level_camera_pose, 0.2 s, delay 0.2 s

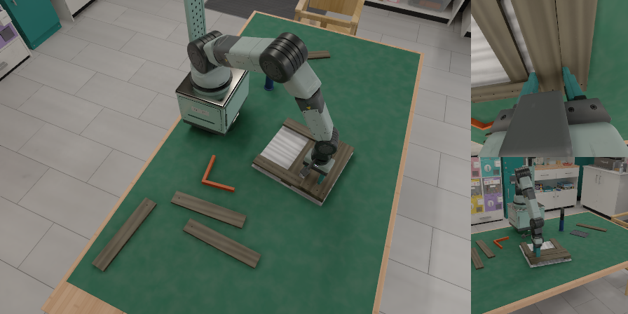R 296 1053 624, 0 100 0, 82 0 -57, 51. Camera 1108, 0 83 56, 100 0 0
R574763406500600500582500443051

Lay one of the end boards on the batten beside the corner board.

R574762406500600500582500443066
